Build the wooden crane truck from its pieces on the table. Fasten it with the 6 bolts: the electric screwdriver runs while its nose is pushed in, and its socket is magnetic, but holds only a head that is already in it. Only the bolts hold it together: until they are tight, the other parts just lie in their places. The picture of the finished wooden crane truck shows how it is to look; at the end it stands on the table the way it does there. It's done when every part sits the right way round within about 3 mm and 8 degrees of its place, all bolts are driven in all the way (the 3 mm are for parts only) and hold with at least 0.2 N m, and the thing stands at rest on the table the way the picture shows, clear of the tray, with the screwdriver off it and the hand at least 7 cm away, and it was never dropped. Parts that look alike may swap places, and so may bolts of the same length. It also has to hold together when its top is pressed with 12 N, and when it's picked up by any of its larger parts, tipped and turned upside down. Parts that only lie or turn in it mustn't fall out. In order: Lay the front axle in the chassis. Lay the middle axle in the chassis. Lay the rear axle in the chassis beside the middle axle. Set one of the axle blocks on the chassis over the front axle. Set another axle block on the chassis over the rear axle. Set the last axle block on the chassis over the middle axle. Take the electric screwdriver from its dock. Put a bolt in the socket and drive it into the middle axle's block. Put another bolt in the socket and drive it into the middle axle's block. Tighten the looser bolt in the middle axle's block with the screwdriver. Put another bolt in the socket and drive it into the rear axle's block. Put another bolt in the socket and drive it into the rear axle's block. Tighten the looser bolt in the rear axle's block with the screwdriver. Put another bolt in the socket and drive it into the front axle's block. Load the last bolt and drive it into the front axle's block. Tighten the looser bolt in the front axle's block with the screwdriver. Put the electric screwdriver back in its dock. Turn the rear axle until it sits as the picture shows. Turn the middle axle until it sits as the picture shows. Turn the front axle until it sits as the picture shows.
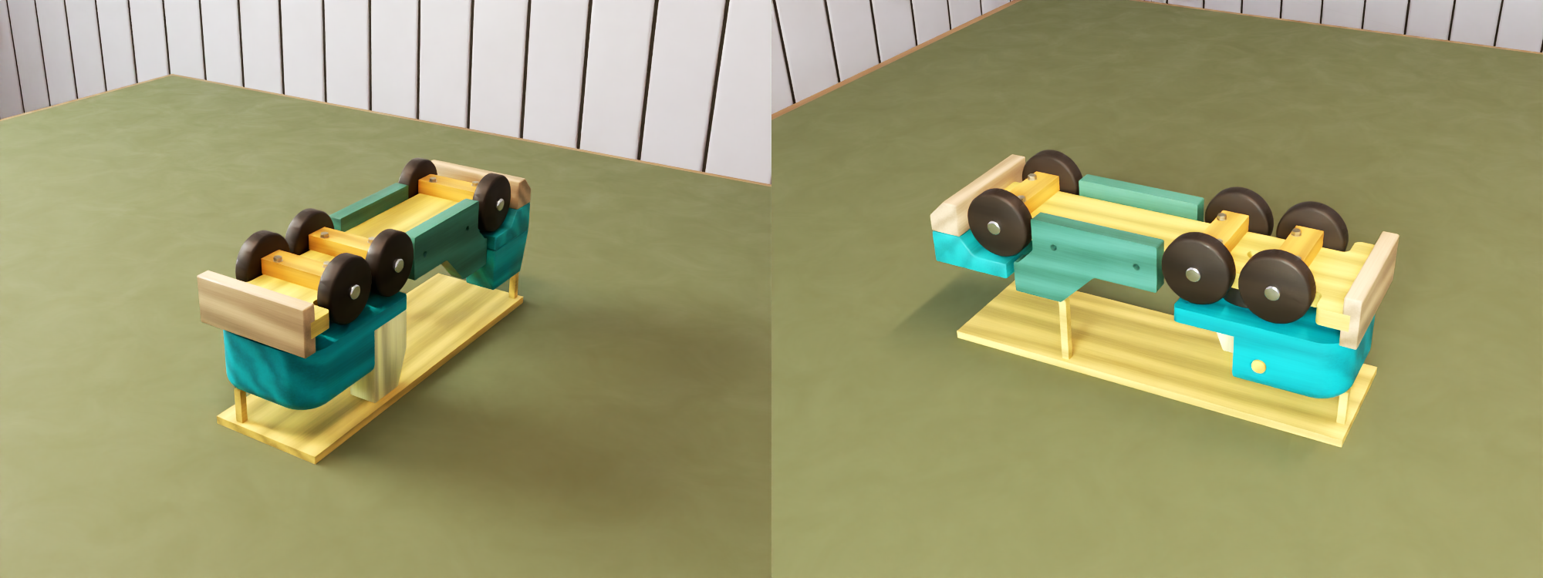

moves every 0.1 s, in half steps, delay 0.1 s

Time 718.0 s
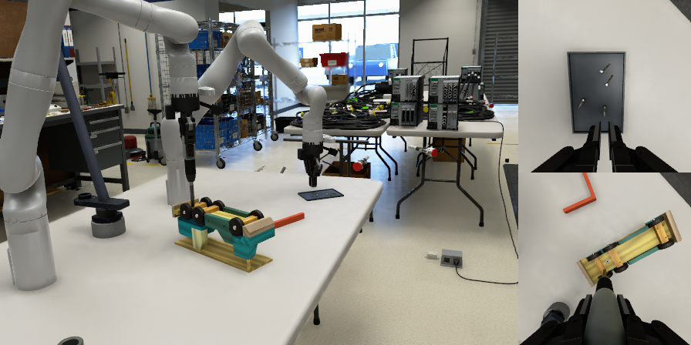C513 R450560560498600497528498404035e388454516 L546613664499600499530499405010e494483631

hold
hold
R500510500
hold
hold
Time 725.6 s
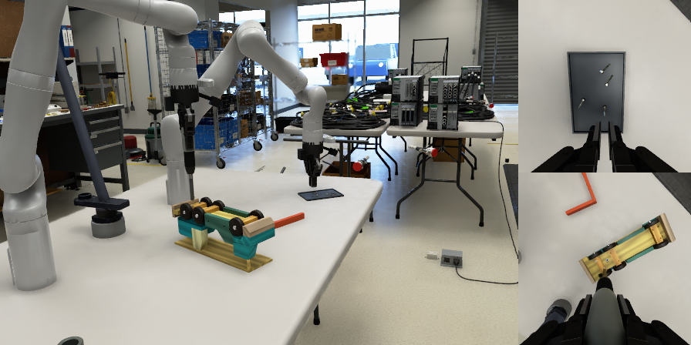C513 R450554560498600497528498404035e387454516 L546613664499600499530499405010e494483631

R500486500
R500486500
R500488500
hold
hold
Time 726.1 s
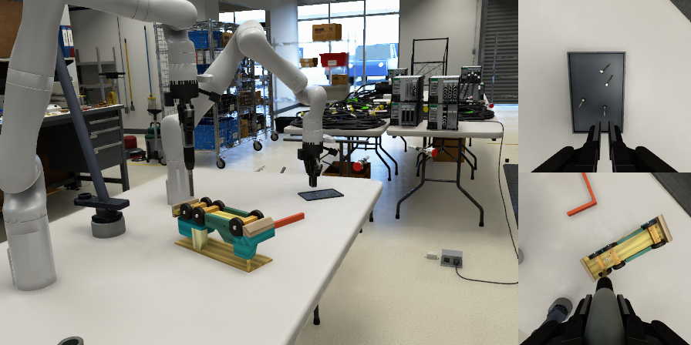C513 R450551560498600497528498404035e386454516 L546613664499600499530499405010e494483631

hold
hold
hold
R500496500
R500490500
R500488500
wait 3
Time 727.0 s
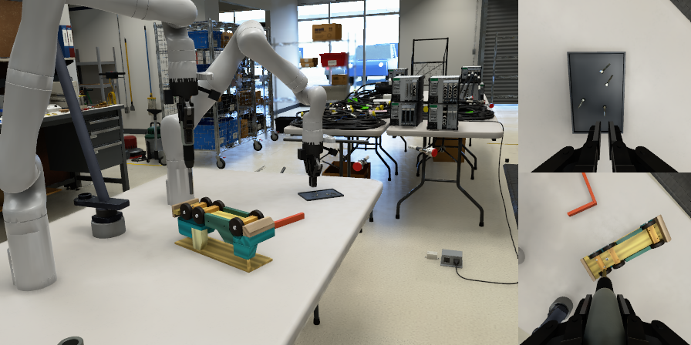C513 R450550560498600497528498404035e386454516 L546613664499600499530499405010e494483631

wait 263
L500502500
L500514500
L500530500500498500500
L500538500500496500500
L503534501
L500530500
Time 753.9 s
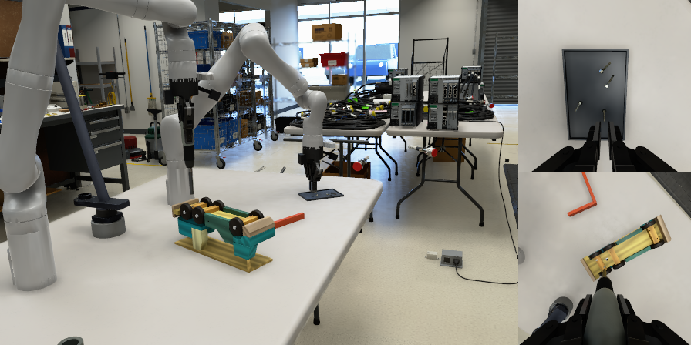C513 R450550560498600497528498404035e386454516 L546619664499600499531499405010e497487631

L500524500
L498514501
L500506500
L500504500
L500504500500500500495
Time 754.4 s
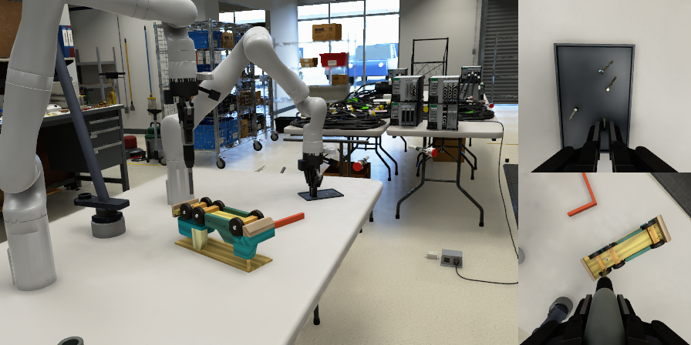C513 R450550560498600497528498404035e386454516 L546623664499600499532499405010e499488632

L500504500500500500495
L500504500500500500495
L499498498
hold
L500504500
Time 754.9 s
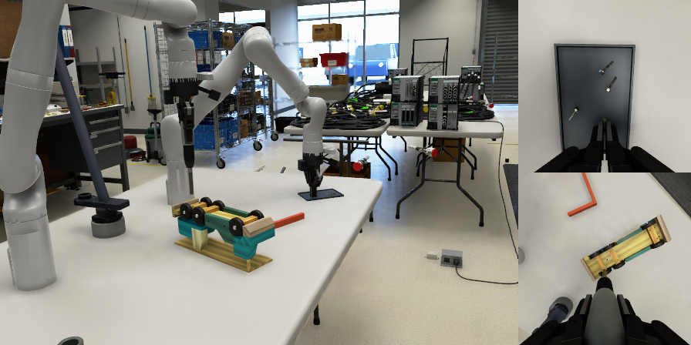C513 R450550560498600497528498404035e386454516 L546623664499600499532499405002e499488632

Le504508492
L500504500
hold
hold
hold
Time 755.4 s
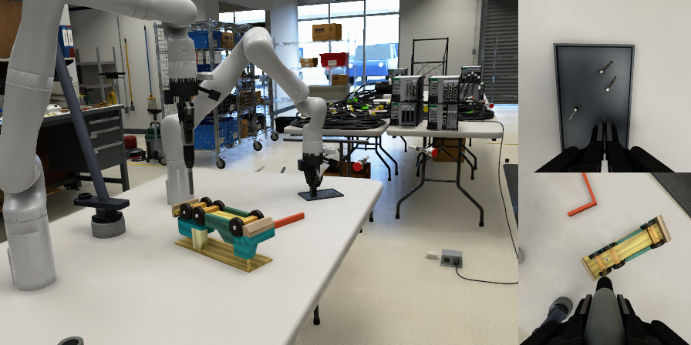C513 R450550560498600497528498404035e386454516 L546623664499600499532499405002e499489630

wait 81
R502496499 L500502500
R504494499 L500488500
R506490498 L497470499
R508488497500502500500 L492452488498504501500
R510484499 L480450473495510504500
R512482498501502502500 L468452454487522504500
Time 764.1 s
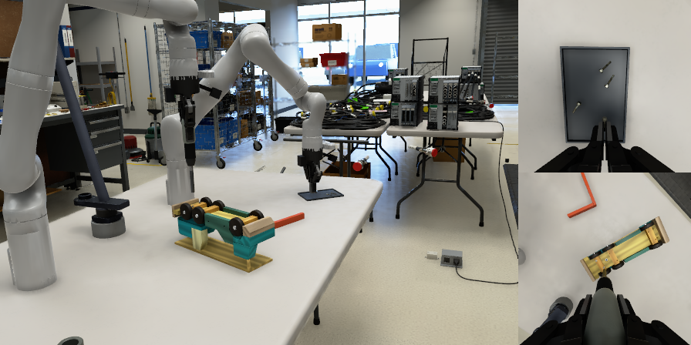C513 R451548560499600497528498404035e386454516 L545618663499600498531499405002e496485630

R514478497500504500500 L459456442479536507500
R516474497500506500500 L455460437473544507500
R516470497500506500500 L455462435468546506500
R520468495500506500500 L454464438467546503500
R521466495500506500500 L453466436466546501500
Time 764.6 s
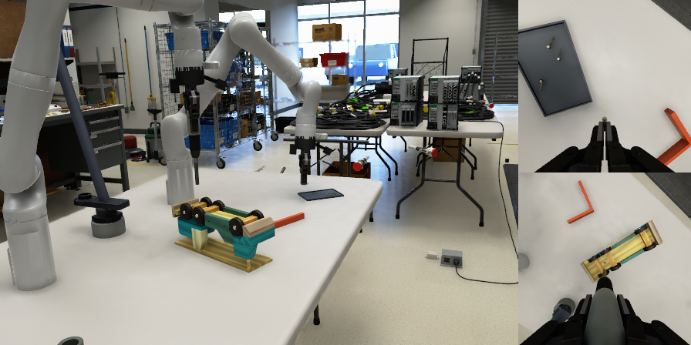C513 R455542559498600497524498403035e388454516 L535606648491598481500481402002e487475638

R521464495500506500500 L455468435464544500500e491484537
R521464495500506500500 L455470435463544498500
R523464494500508500500 L454470433462542494500
R523464494500508500500 L454468433461542492500
R523466494500506500500 L454470433461540490500
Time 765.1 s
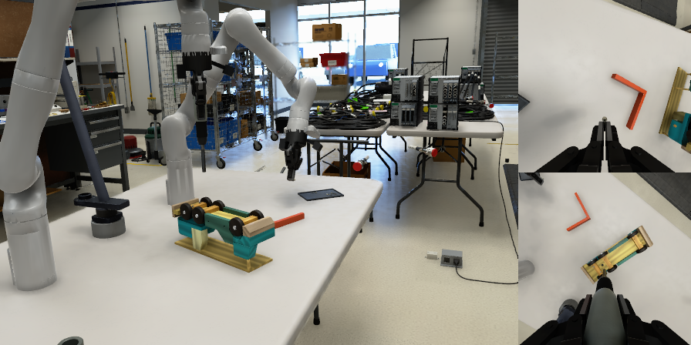C513 R461533557498600498518498402035e392456517 L522597630480588457461453421002e484470648

R523466494500506500500 L454470433460538488500
R521468495500506500500 L454470433459536486500
R520468495500506500500 L454470433459534484500
R520474495498506501500 L454472433456532483500e511506551
R520478495500506500500 L454474433456532481500e516510566
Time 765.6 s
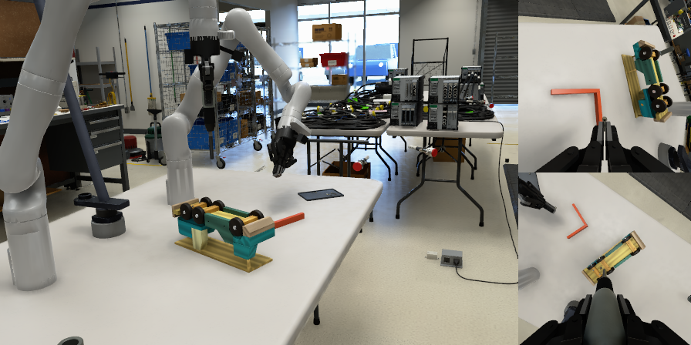C513 R466524556498600498512498401035e398458519 L509589612471572437432438461002e483469656

R518480496500504500500 L455474435457530479500e520516571
R515484495500504500500 L455472435456528477500e522522573
R514490497 L455472437454524476500e528530577
R512496498500502500500 L453474436454522476500e535542579
R510502499 L455474435454520476500e542554581
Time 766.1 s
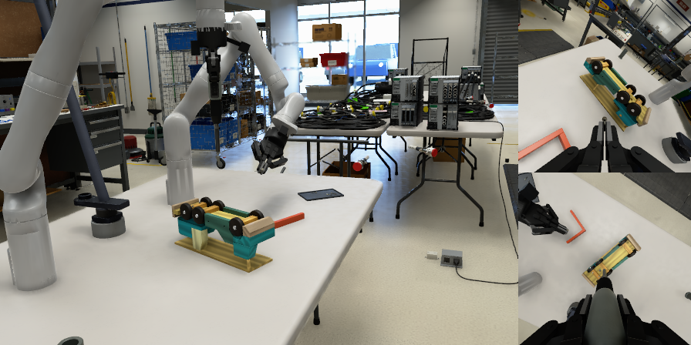C513 R471520555497600498508498400035e404461520 L495580592463548420414450510002e490475678

R508508497 L454474433453518474500e549570583
R504512499 L455476435455514473500e556588585
R502514499 L455478435455512473500e562608583
R500512500 L457480434460508475500e565624573
R500510500 L456482433465504478500e565640560
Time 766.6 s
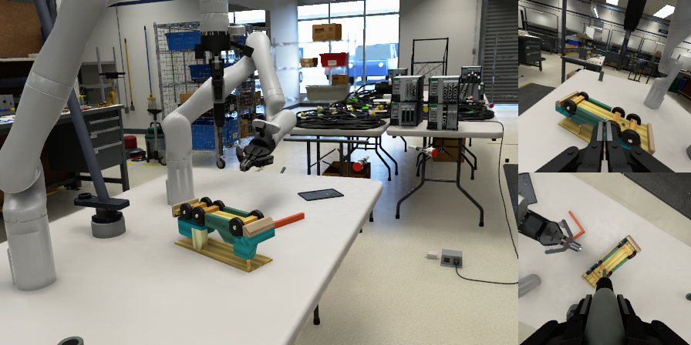C513 R473523554497600498508498400035e404461520 L483573575459522412409483538002e505499698

R500512500 L460486431473502484500e557630531
R498510501 L465494434
R498510501 L472502442496500499500
R500508500 L478508455
R500506500 L488508470
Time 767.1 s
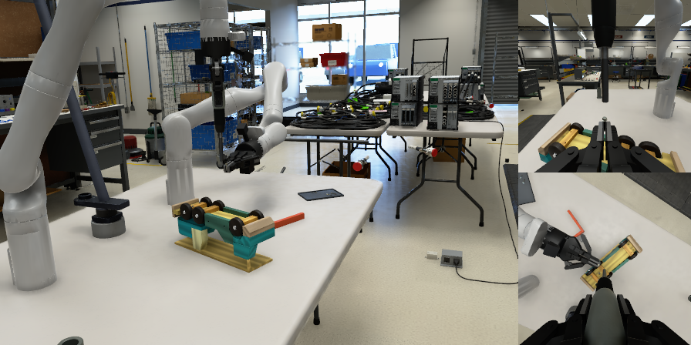C513 R473526554497600498508498400035e403461520 L474571558459512410409498541002e517521697

L493504485
hold
R500498500
hold
hold
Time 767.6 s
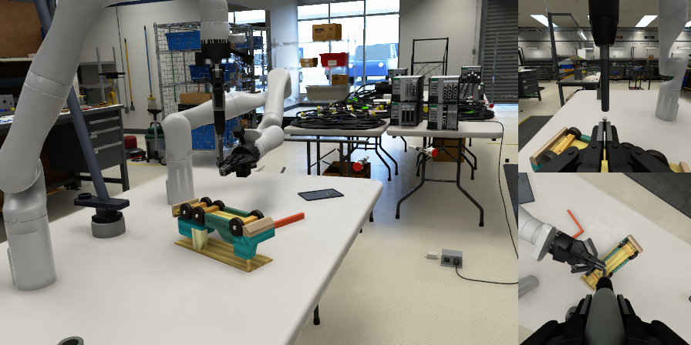C513 R473527554497600498508498400035e403461519 L472571555459512409409498541002e518523696

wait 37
R500500500
R500502500
R500502500
R500502500
R500502500
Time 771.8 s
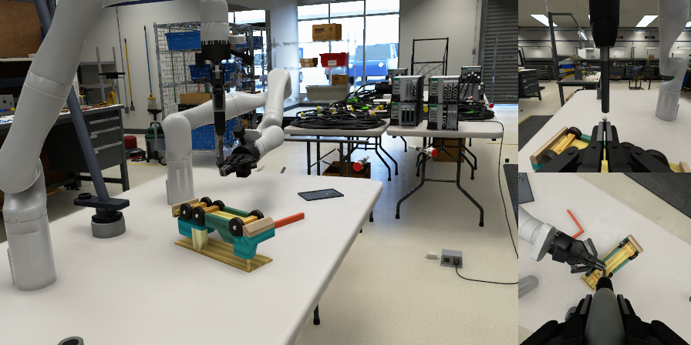C513 R473528554497600498508498400035e403461519 L472571555459512409409498541002e518523696

R499502498
R499502498
R500502500
R500502500
R500502500
